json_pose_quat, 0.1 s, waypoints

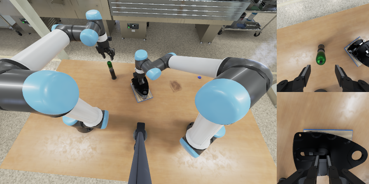R 403 29 117, 1 0 -100, -90 -43 -1, 17. L 506 286 265, -2 -2 -100, -26 -97 3, 60. Camera -95 5 846, 48 4 -88, 8 -100 0
{"right": {"position": [0.403, 0.029, 0.117], "rotation": [0.001, -0.844, 0.536, -0.005], "gripper": 0.017}, "left": {"position": [0.506, 0.286, 0.265], "rotation": [0.013, 0.991, -0.131, -0.007], "gripper": 0.060}}

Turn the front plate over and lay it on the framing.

{"right": {"position": [0.404, 0.029, 0.095], "rotation": [0.002, -0.842, 0.540, 0.001], "gripper": 0.000}, "left": {"position": [0.506, 0.290, 0.240], "rotation": [0.000, 0.991, -0.131, 0.004]}}
